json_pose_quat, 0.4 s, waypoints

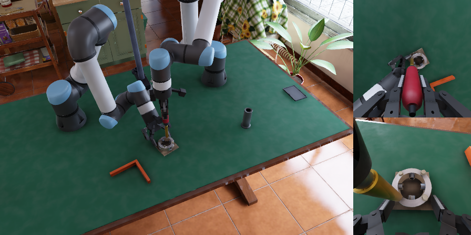R 392 -36 783, 64 17 -75, 25 -97 -1, 75. L 396 -12 958, 1 0 -100, 97 -26 1, 30. Camera 1264 -281 1825, -66 25 -71, 38 92 -4
{"right": {"position": [0.392, -0.036, 0.783], "rotation": [0.049, -0.929, -0.115, -0.349], "gripper": 0.075}, "left": {"position": [0.396, -0.012, 0.958], "rotation": [0.002, 0.793, 0.609, 0.002], "gripper": 0.030}}

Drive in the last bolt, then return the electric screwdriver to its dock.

{"right": {"position": [0.391, -0.036, 0.771], "rotation": [0.049, -0.933, -0.121, -0.337], "gripper": 0.070}, "left": {"position": [0.397, -0.012, 0.980], "gripper": 0.015}}
